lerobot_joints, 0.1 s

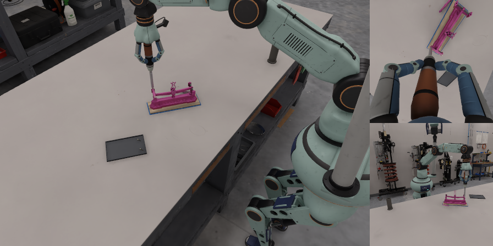R joints -12 49 42 -3 79 -129, 645 135 233, 2 -1 -100, -78 62 -2, 23, tips 0 -25 144, 14 7 142, -15 7 143. Torso joints 253. Base. Camera -11 782 836, 41 -55 -73, -80 -60 -1
{"j1.pos": -12.2, "j2.pos": 49.0, "j3.pos": 41.8, "j4.pos": -2.8, "j5.pos": 79.3, "j6.pos": -129.2, "grip.pos": 16, "thumb_x.pos": 0.0, "thumb_y.pos": -25.3, "thumb_z.pos": 144.3, "index_x.pos": 14.4, "index_y.pos": 7.1, "index_z.pos": 142.0, "middle_x.pos": -15.0, "middle_y.pos": 7.0, "middle_z.pos": 142.6, "t1.pos": 253.1, "forward.pos": 0.0, "left.pos": 0.0, "turn_left.pos": 0.0}

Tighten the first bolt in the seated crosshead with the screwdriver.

{"j1.pos": -12.5, "j2.pos": 48.0, "j3.pos": 42.2, "j4.pos": -2.9, "j5.pos": 79.9, "j6.pos": -128.9, "grip.pos": 5, "thumb_x.pos": 0.0, "thumb_y.pos": 3.7, "thumb_z.pos": 127.4, "index_x.pos": -3.6, "index_y.pos": -9.0, "index_z.pos": 127.9, "middle_x.pos": 3.9, "middle_y.pos": -11.1, "middle_z.pos": 126.6, "t1.pos": 253.1, "forward.pos": 0.0, "left.pos": 0.1, "turn_left.pos": 0.0}
